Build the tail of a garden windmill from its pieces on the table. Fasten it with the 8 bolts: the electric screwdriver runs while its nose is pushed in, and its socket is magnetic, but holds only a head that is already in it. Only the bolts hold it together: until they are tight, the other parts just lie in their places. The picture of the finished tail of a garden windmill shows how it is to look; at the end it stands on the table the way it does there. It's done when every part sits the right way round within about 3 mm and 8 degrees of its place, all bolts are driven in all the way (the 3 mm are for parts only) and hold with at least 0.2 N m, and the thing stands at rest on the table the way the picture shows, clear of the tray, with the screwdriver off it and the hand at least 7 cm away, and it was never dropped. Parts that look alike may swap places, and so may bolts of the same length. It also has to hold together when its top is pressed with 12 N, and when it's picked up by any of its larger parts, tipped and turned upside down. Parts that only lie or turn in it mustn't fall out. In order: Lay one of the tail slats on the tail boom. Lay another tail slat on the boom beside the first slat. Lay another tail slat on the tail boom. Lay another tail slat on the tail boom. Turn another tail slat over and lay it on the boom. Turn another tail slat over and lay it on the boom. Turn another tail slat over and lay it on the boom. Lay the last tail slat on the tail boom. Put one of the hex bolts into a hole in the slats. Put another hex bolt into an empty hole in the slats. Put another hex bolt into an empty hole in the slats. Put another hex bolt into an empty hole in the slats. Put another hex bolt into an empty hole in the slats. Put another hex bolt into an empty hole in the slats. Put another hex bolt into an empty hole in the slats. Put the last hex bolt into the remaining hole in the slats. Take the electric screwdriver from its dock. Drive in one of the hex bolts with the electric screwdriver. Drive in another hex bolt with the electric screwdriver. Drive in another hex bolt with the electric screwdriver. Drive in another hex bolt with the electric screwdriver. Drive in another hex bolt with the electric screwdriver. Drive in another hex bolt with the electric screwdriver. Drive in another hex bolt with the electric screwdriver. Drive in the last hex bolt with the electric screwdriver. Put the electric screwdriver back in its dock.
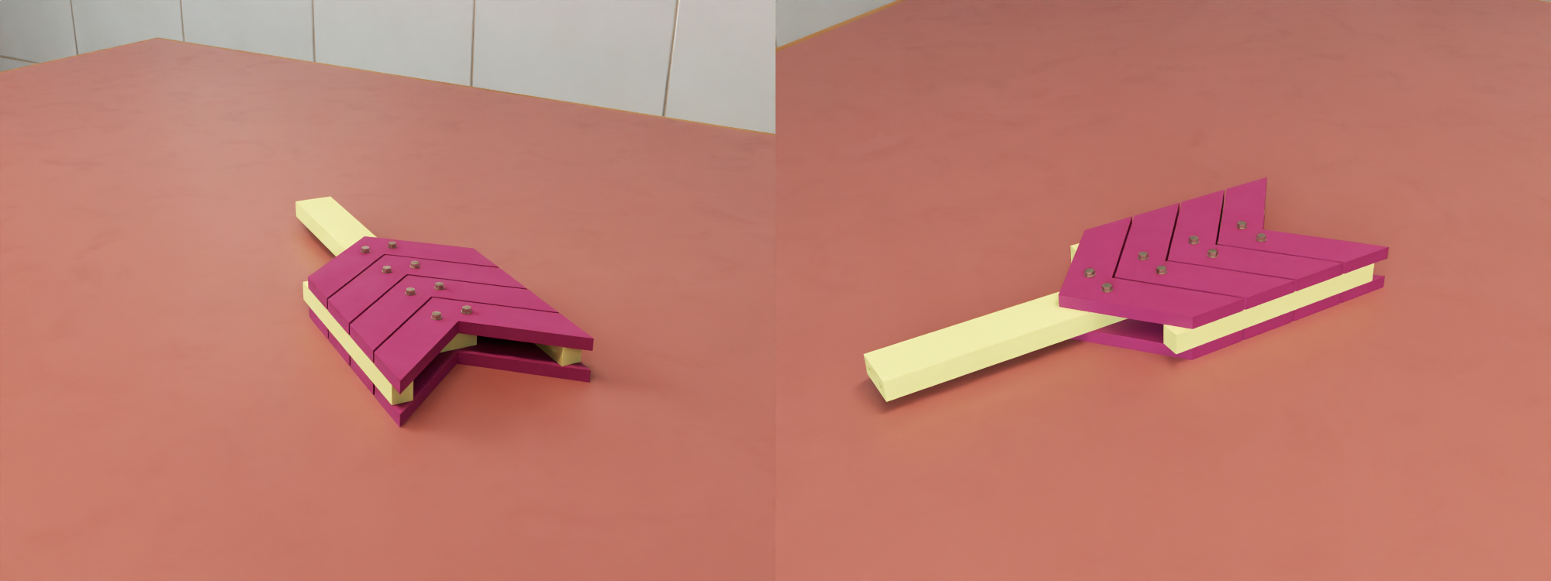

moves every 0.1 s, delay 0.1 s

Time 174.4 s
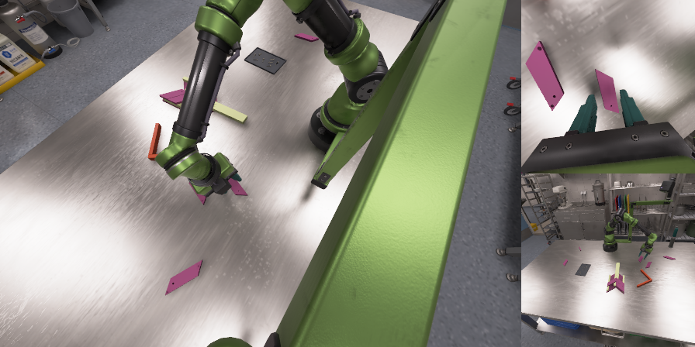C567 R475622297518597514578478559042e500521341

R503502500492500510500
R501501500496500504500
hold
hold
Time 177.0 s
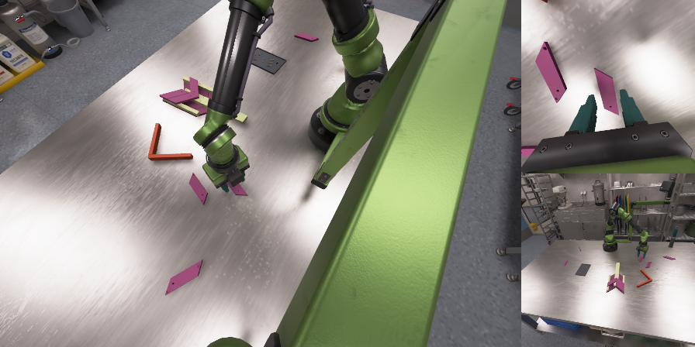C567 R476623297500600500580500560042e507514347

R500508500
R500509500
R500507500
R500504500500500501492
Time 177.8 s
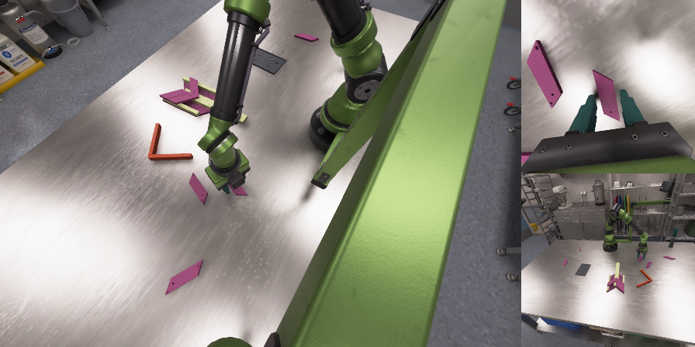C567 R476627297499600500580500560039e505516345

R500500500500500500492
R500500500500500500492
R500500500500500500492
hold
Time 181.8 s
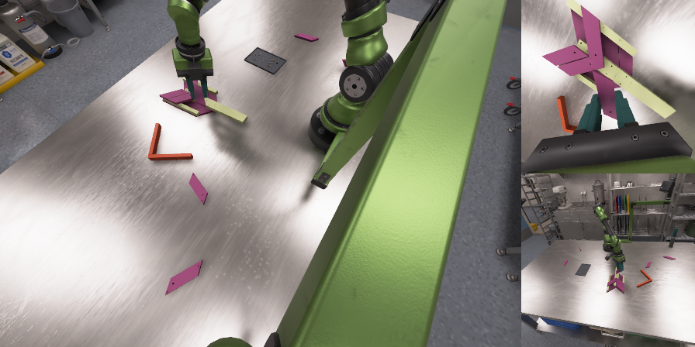C567 R445609369483598496595517527027e521512376

R496514533500504502500
R498515521501503501500
R499515510
R499511503
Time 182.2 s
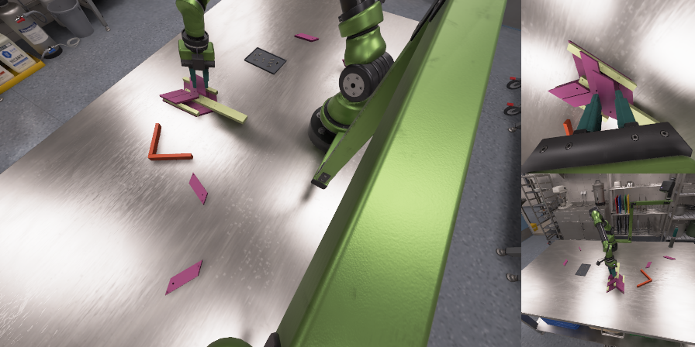C567 R444615384480598497596520520027e520516383

R499507500
R500503500500500501500
hold
hold
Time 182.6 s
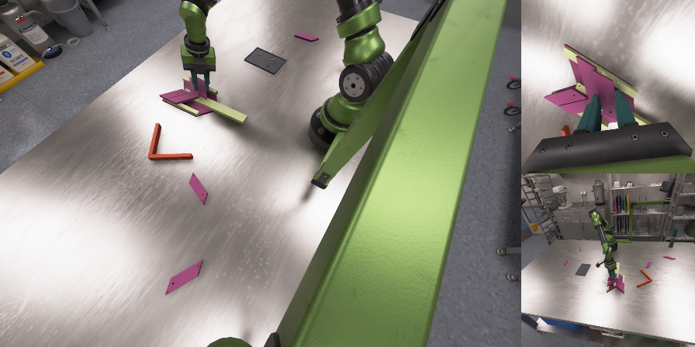C567 R443619385479598497596521520027e519518384

hold
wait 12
R500501500
R500504500
R500506500
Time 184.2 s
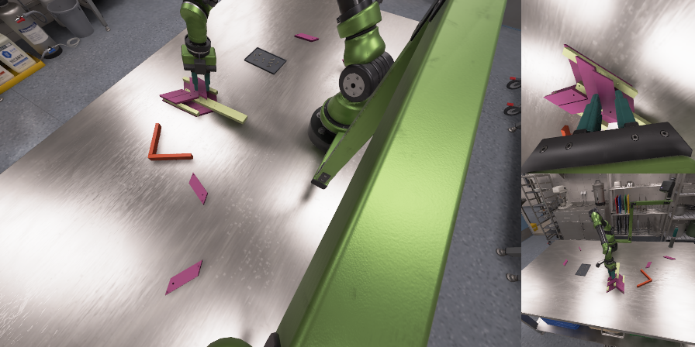C567 R443619385479598497596521520027e519518384

R500506500
R500504500
R500502500
R500501500500500500515
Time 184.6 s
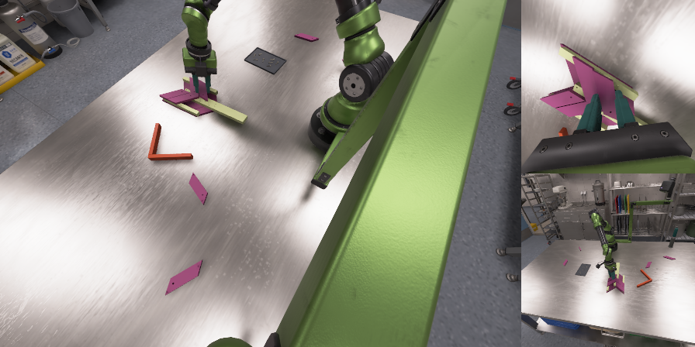C567 R443621385479598497596521520027e518519384

R500501500500500500504
hold
hold
hold
hold
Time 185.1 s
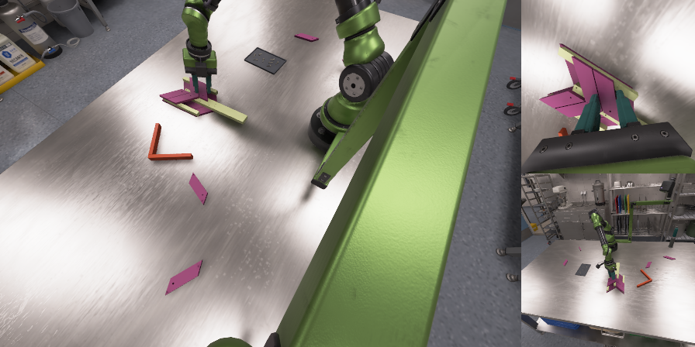C567 R443621385479598497596521520031e518519384

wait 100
R500499500
R500497500
R500495500
R499489497500502500500
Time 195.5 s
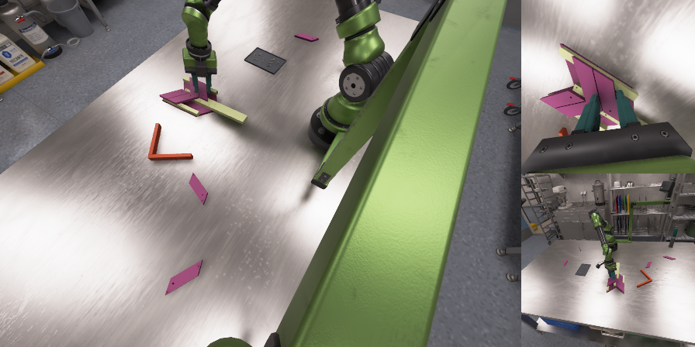C567 R443621385479598497596521520031e518519384

R499482493500506499511
R497480485500514499500
R496482476500522498500
R496486464499531497500
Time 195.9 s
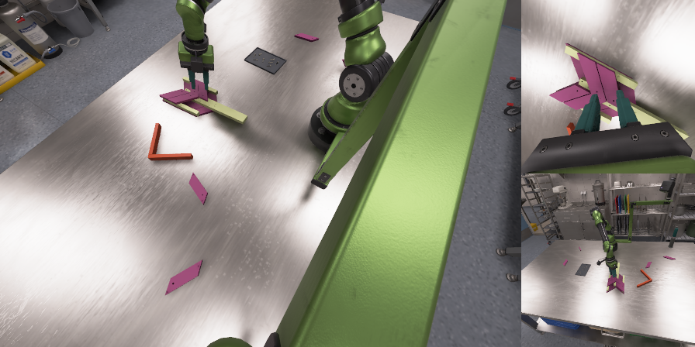C567 R443614382480598499597520510031e520515379

R495490456499538497500
R496493452499542497500
R498495451498543497500
R500497450498544497500
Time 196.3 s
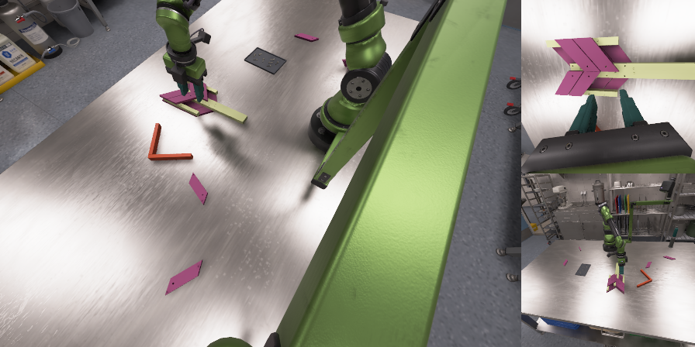C567 R441609364485599507590516459042e515511364

R501499450497544497500
R503501451497542498500
R504502452497540498500
R505502450497541499500
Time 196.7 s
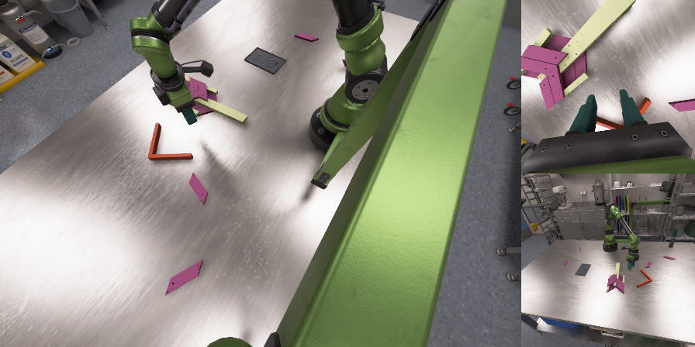C567 R442609343494599510549511413042e510512351

R506504448496542499500
R508506448496543500500
R508508449497543500500
R509510449497543501500
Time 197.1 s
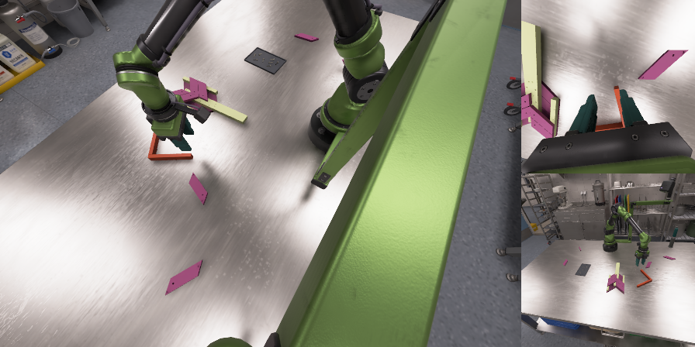C567 R445610321501600506490506401042e507514340

R510513450497542502500
R510515458497536502500
R508517467497529502500
R506518478498520501500
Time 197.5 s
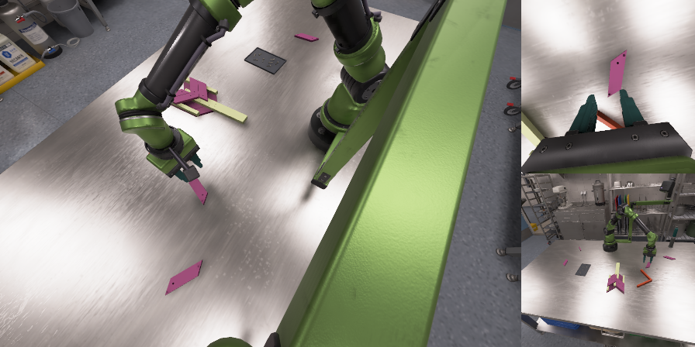C567 R449616301501600502436502423042e507516329

R503517487499512500500
R501512495500506500500
R500507499
hold
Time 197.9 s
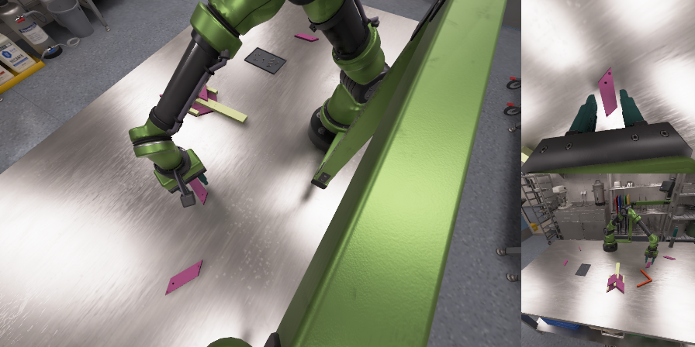C567 R450623294500600500421500439042e505519324

hold
hold
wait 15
R500501500
R500503500
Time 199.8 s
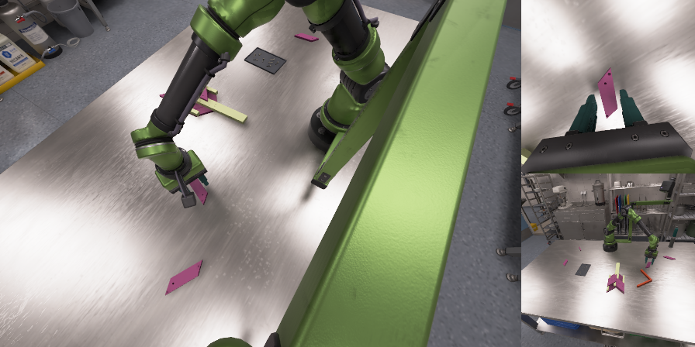C567 R450623294500600500421500439042e505519324

R500506500
R500509500
R500509500
R500506500500500500492
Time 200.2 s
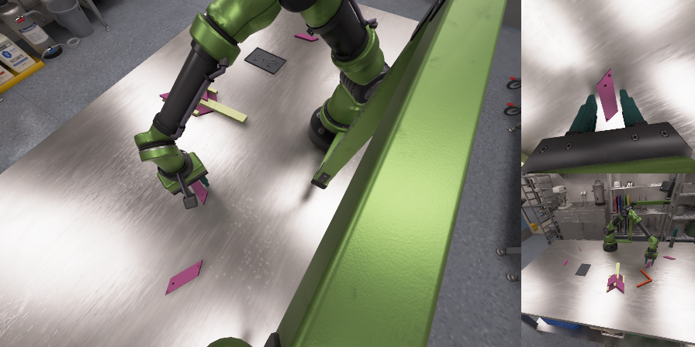C567 R450626294500600500421500439042e504521324

R500504500
hold
hold
R500499500500500500492
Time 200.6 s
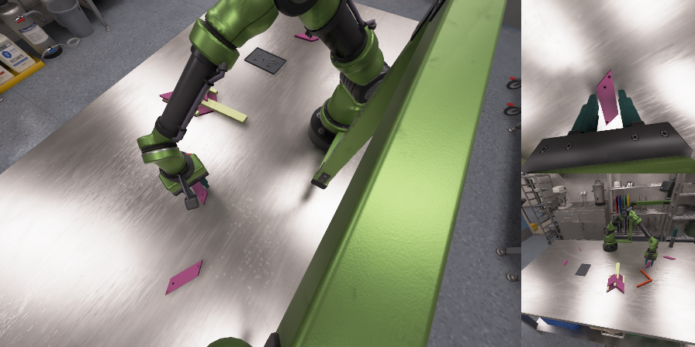C567 R450628294500600500421500438034e503521324

R500499500500500500492
R500500500500500500492
hold
hold
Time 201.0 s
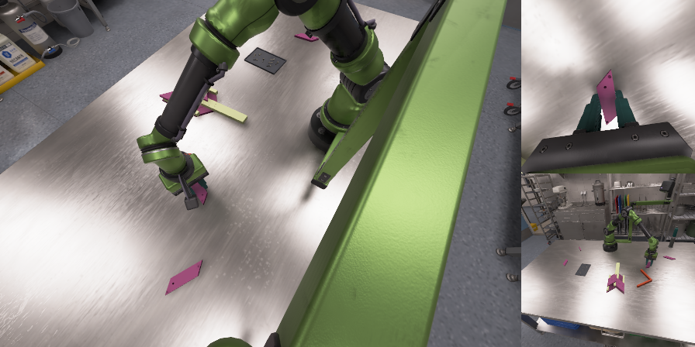C567 R450627294500600500421500438027e503521324

R500500500500500500492
hold
hold
hold
hold
Re502499496
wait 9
R500499500
R500496500
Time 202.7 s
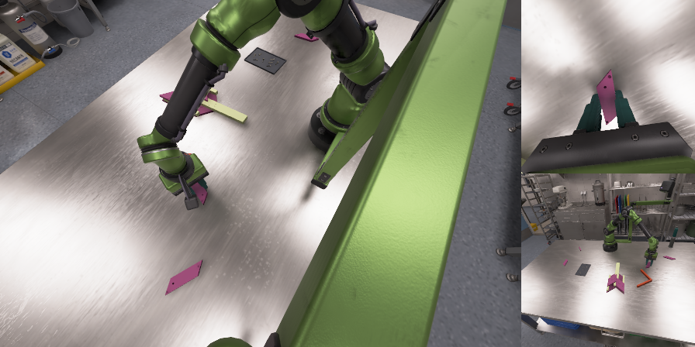C567 R450627294500600500421500438027e504521323

R499490501500498500500
R497484504500496500500
R493478510500490500500
R490475516500483500500
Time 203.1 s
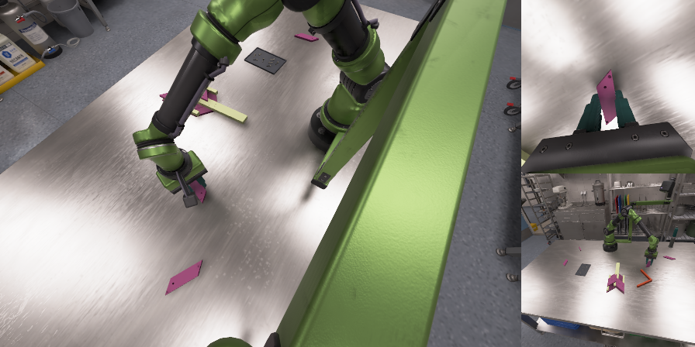C567 R450624295500600500423500436027e505520324

R485477523499474500500
R480482530499467500500
R477489535500463500500
R478497535500462500500
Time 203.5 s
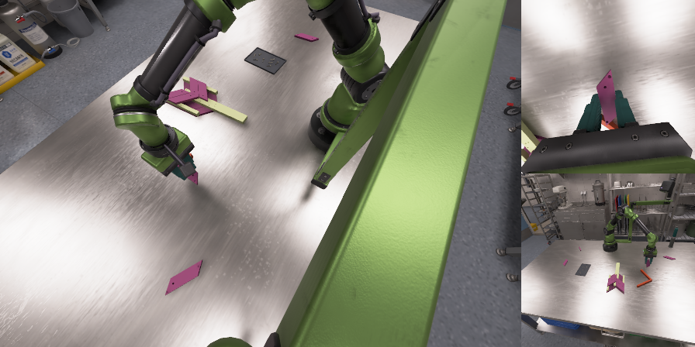C567 R444614304500600499450499413027e505517332

R481506531500467500500
R485512525500474501500
R491515516500483501500
R495514508500491500500
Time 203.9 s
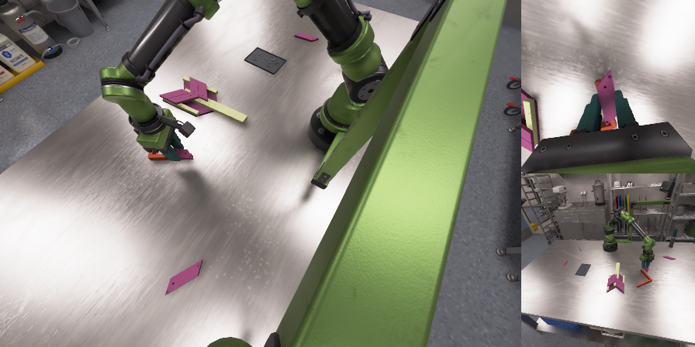C567 R435616317500600499496499400027e500521340

R498511503
R499507501
R500504500
hold
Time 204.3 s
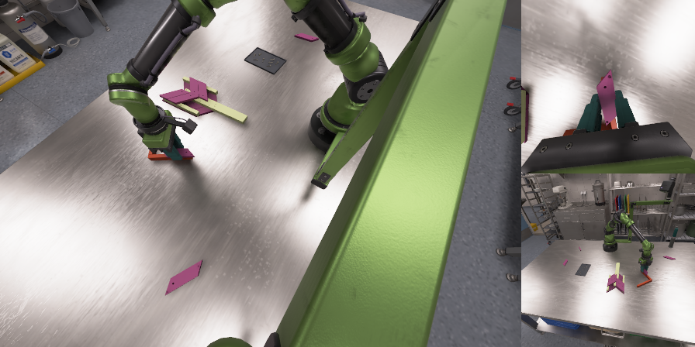C567 R434620320500600499504499400027e497523341

hold
hold
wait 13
R500502500
R500504500500499500500
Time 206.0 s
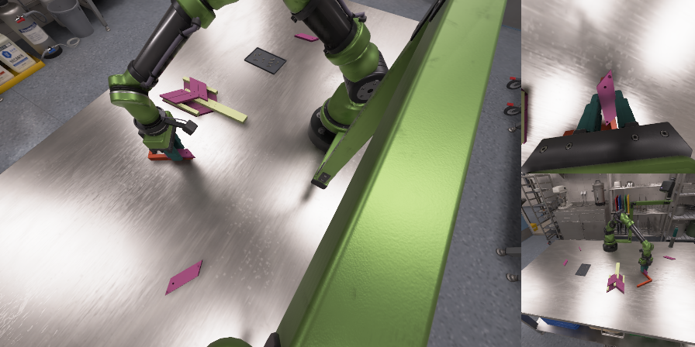C567 R434621320500600499504499400027e497524341

R501504500
R500503499
hold
R500501500500500500514
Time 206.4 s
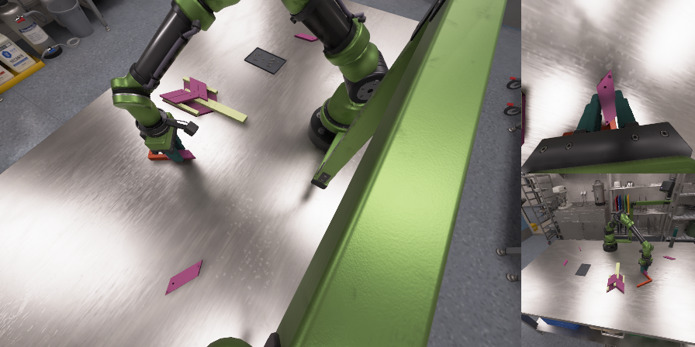C567 R434622319500600499505499400027e497524341

R500500501500500500511
hold
R500500500
hold
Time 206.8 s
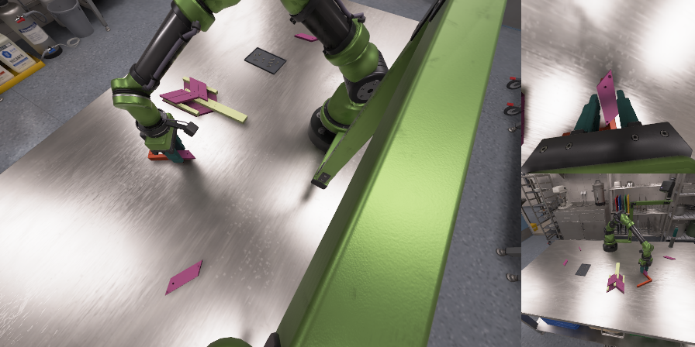C567 R434622320500600499505499400038e497524341

hold
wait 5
Re501499497
hold
hold
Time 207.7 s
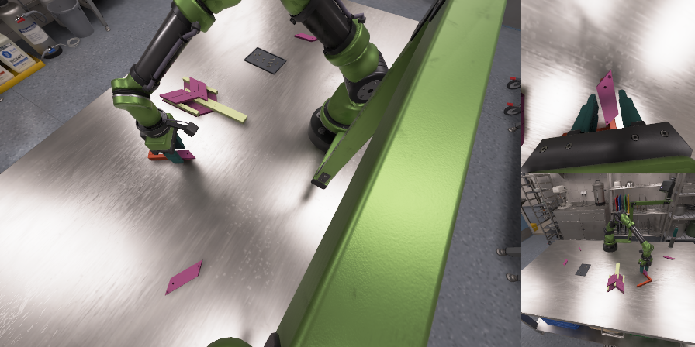C567 R434622319500600499505499400038e497524341

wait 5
R500499500503500500500
R499499500509500500500
R499497498518500501500
R499496497526500501500
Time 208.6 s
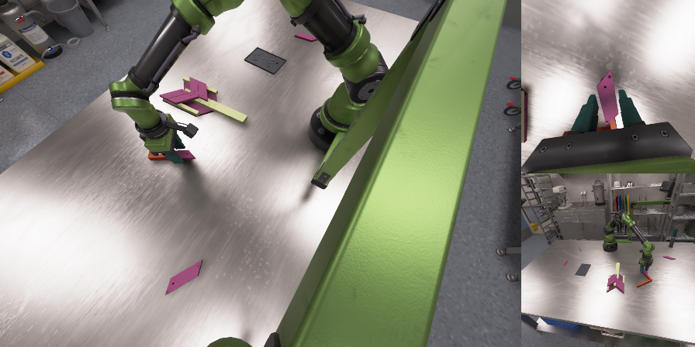C567 R434622320500600505505505400038e497524338

R500496495529500501500
R500497495530500502500e498523457
R500499495531500502500e494529464
R500500496531500501492e491537469
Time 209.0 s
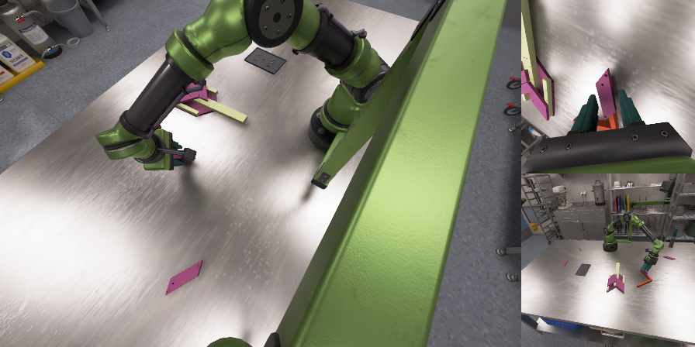C567 R434620318498590544504544410038e497531320

R500501497532499501500e491544469
R500502499532499501500e493549470
R500502500530500501500e494550477
R500502501525500501500e494545487
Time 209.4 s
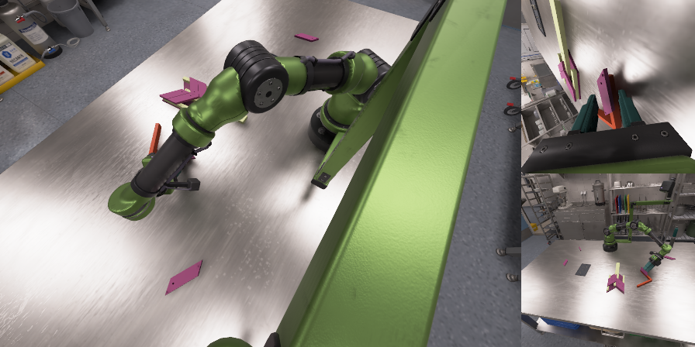C567 R434621316496561579503579439038e493548307

R500503503516500500492
R500503505509500500500e497516499
R499501506504500500497
R499501505
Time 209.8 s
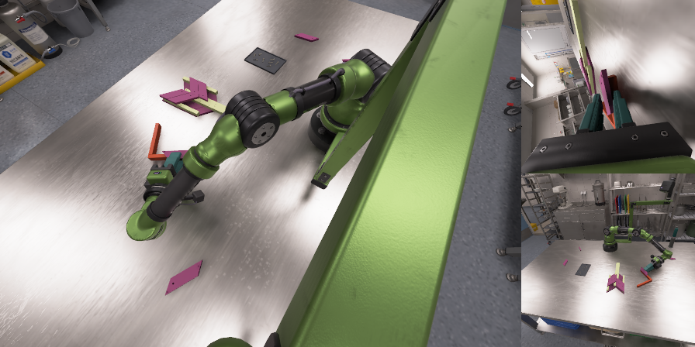C567 R434622317496538592502592462022e492562303

R500501504e497498506
R501501502500500500492
R500500501
R500500500500500500496
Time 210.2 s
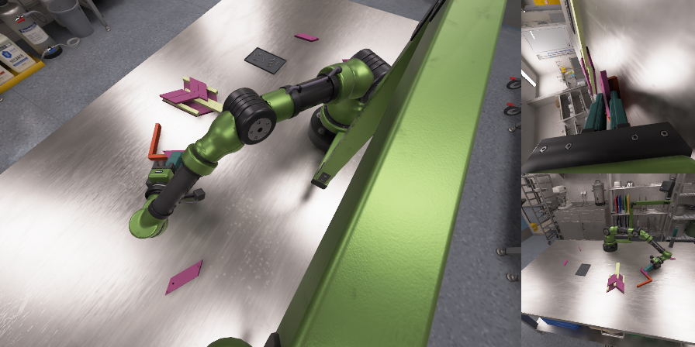C567 R434622319496537593501593463011e491562305

hold
hold
R500501499499500500497
R500501499499500500497
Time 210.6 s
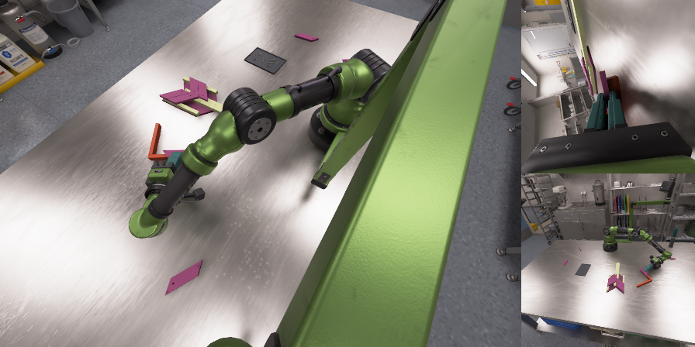C567 R433622319496537593501593463009e491562305

R501502499499500500497
R501502499499500500497
hold
R501503499499500500497
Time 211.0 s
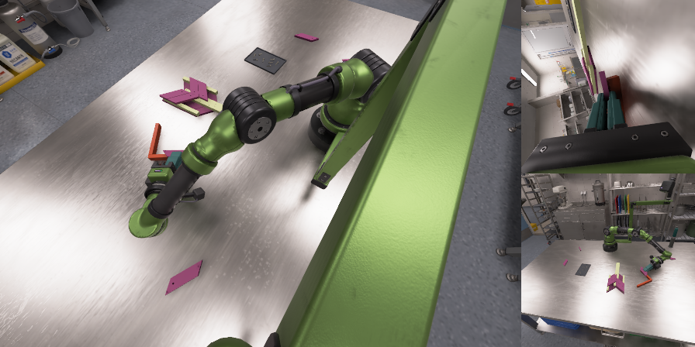C567 R433621319496537593501593463008e491562305

hold
hold
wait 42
R501502498
R501500498
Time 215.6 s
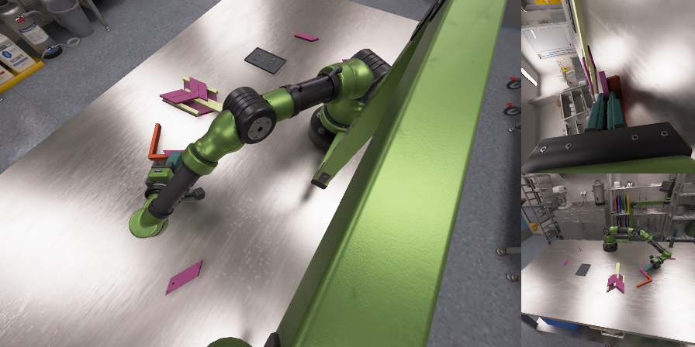C567 R433621319496536593501593464008e491562305

R501495498e497495506
R502490499497500500500
R504483504494501500500e497475517
R507478510490502500500
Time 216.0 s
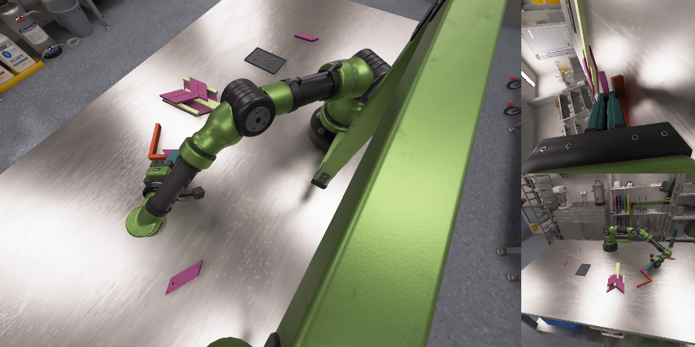C567 R434618319496539592501592461007e490559307

R511476519484504500500
R515475527478506500500
R519476532473507500500
R523479533469507501500e521448579
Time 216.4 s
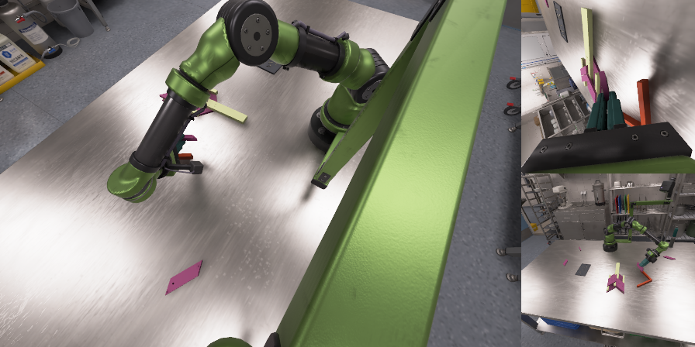C567 R439608328501562579498579438007e490539324

R525485534468507503500
R525490534468507503500
R526495532467507504500e550465557
R528497531467508505500e558466541
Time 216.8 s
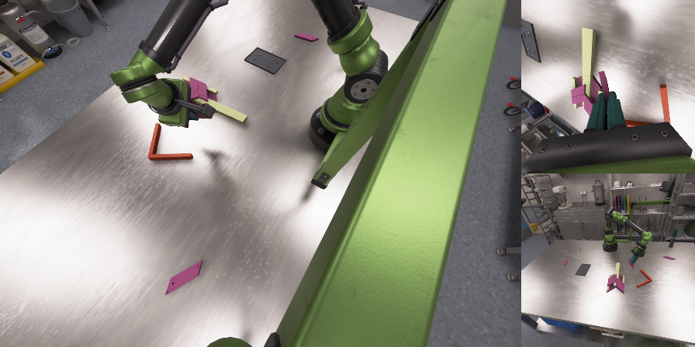C567 R450602343503591542489542410007e503519356

R529500530466508506500e561470528
R530504530464508507500e558477520
R530507529463508509500e551485518
R531511528464509510500e541495523
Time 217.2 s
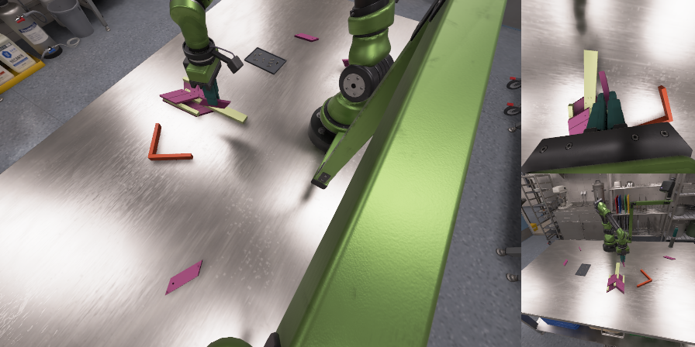C567 R463603355497600492477492403007e528506370

R530515526466509511500e533508537
R528519524469508511500
R525523520473506510500e529532558
R522526516477505509500e523536551
